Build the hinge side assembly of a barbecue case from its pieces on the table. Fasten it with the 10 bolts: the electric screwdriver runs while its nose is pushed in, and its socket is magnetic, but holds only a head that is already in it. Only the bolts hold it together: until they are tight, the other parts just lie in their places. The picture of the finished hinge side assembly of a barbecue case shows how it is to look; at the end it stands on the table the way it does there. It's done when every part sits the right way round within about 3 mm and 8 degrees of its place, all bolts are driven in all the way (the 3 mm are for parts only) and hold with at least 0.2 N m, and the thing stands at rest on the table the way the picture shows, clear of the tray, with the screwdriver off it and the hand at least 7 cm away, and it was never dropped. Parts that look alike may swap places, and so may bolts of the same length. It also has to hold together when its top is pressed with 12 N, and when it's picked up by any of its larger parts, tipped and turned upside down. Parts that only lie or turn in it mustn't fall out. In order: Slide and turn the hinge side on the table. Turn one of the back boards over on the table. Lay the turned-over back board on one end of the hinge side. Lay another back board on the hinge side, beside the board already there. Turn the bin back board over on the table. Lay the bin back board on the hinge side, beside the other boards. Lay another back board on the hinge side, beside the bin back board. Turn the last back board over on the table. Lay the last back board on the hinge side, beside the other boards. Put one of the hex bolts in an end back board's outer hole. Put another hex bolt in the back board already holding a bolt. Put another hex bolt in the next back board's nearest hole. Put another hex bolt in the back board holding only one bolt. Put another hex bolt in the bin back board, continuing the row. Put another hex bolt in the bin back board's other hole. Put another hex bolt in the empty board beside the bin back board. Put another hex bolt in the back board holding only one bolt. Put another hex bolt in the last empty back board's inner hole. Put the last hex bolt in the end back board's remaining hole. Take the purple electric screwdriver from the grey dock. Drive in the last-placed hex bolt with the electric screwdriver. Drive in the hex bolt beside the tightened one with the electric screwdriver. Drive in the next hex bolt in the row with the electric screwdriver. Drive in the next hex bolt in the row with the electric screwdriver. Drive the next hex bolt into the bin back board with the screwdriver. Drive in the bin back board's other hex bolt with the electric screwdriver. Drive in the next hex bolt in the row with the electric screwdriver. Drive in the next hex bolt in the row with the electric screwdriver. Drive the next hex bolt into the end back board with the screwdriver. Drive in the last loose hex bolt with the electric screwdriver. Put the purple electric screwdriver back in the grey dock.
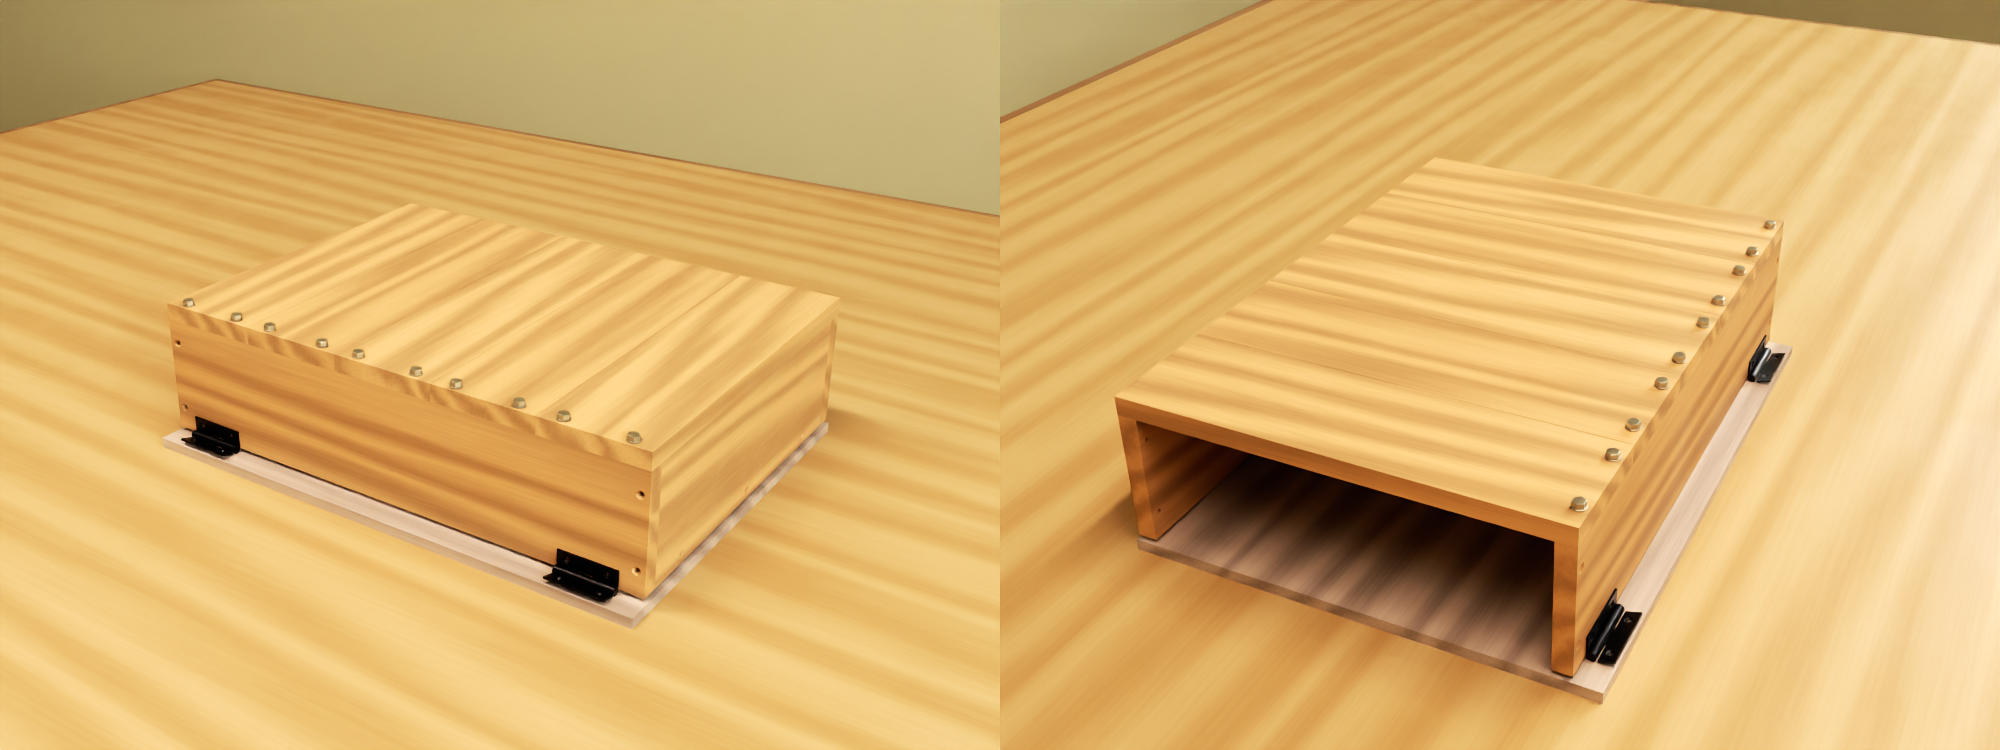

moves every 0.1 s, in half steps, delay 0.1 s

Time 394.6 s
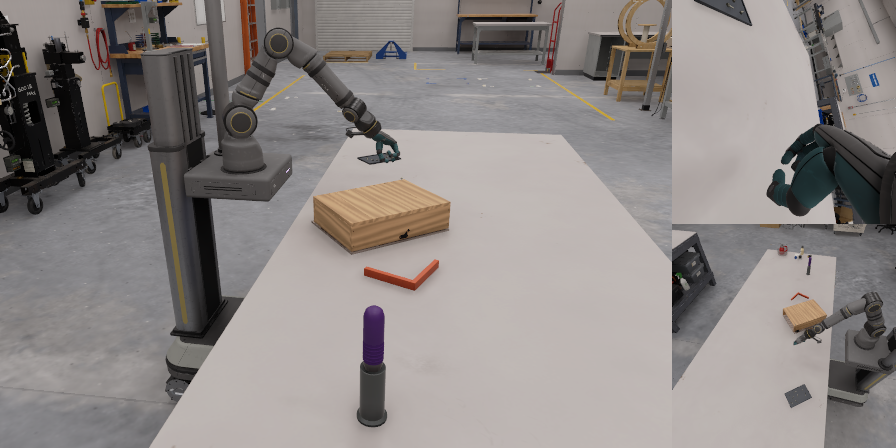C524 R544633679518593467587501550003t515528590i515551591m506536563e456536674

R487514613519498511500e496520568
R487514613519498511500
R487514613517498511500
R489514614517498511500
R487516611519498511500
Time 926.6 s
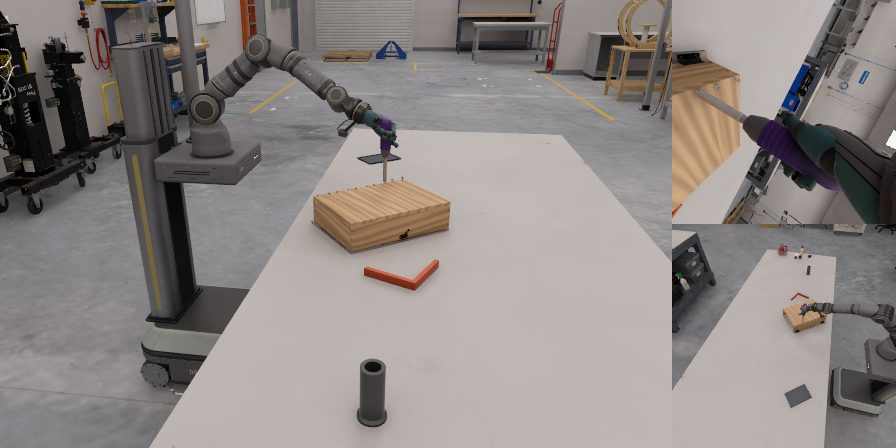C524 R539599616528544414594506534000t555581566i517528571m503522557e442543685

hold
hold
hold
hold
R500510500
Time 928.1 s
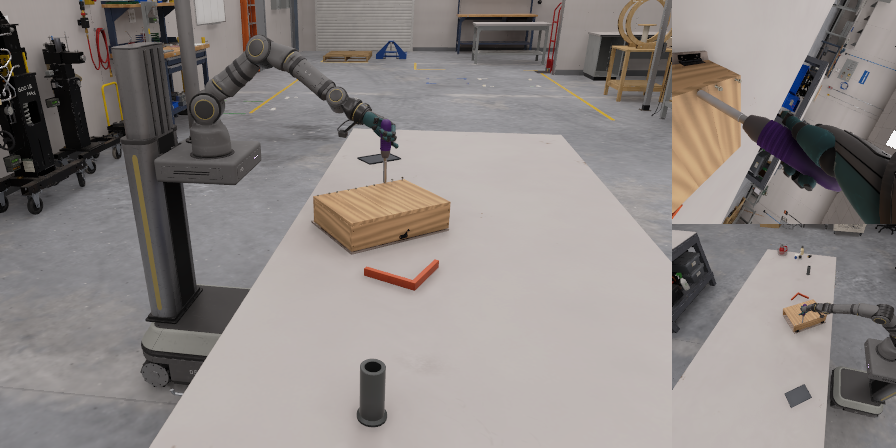C524 R539599616528544414594506534000t555581566i517528571m503522557e442543685

hold
hold
hold
R500510498
hold
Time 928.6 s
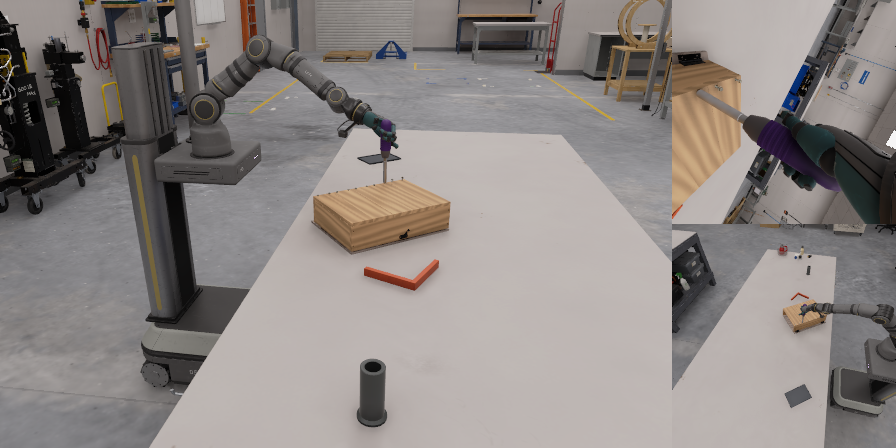C524 R539599616528544414594506533000t555581566i517528571m503522557e442543685

hold
hold
hold
hold
hold
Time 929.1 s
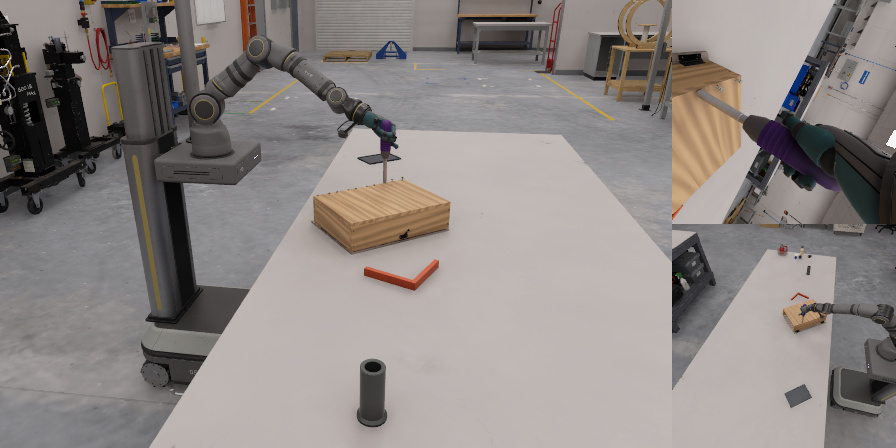C524 R539600616528544414594506533000t555581566i517528571m503522557e442543685

hold
R500510500
hold
hold
R500508498
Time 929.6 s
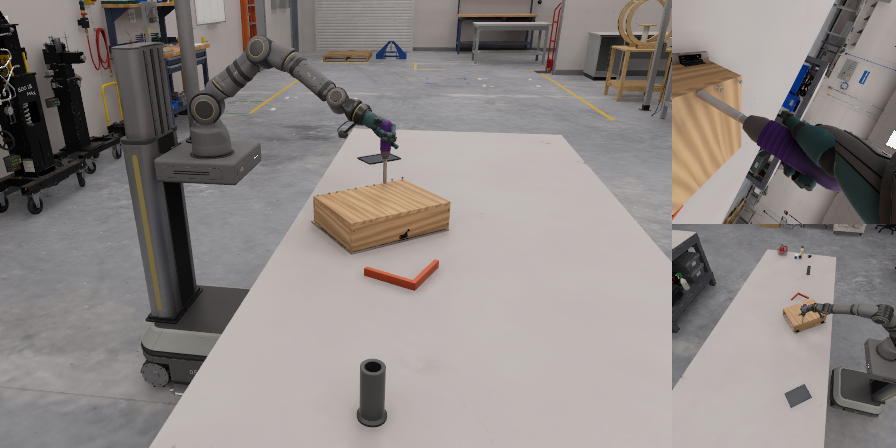C524 R539600616528544414594506533000t555581566i517528571m503522557e442543686

hold
hold
hold
R500510498
hold
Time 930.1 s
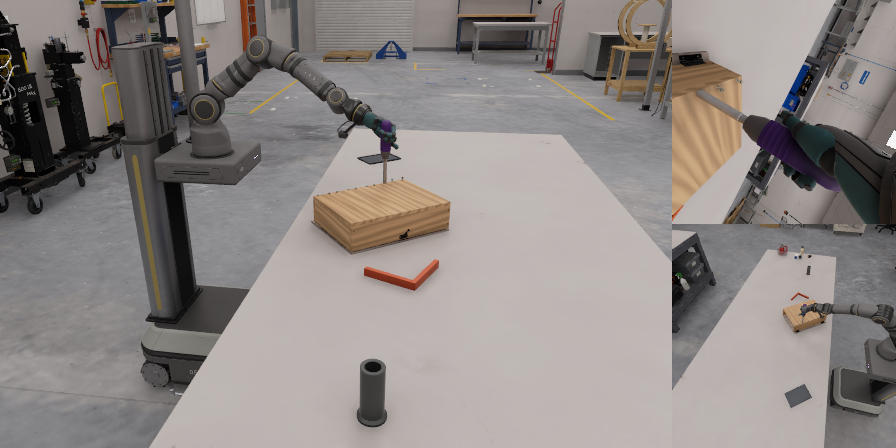C524 R539600616528544414594506533000t555581566i517528571m503522557e442543686

R500508498
hold
R500508498
hold
hold
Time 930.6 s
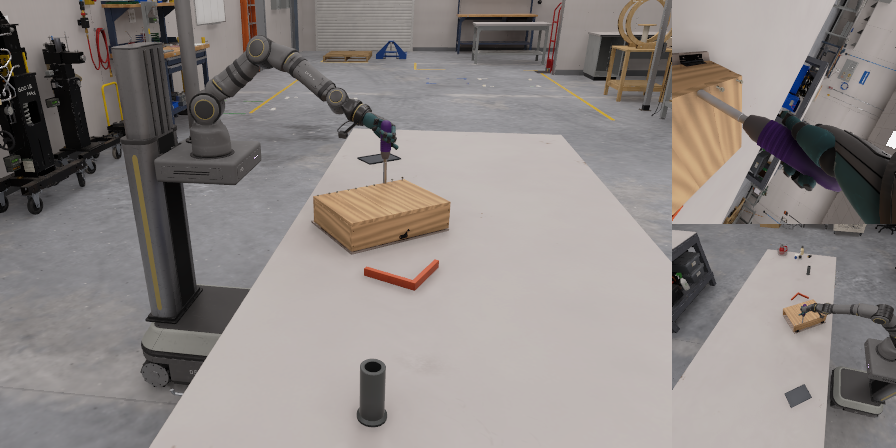C524 R539600616528544414594506534000t555580566i517528571m503522557e442543685

hold
R500510500
hold
hold
R500508498
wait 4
R500510498
hold
hold
R500508500
hold
hold
R500510498
hold
hold
hold
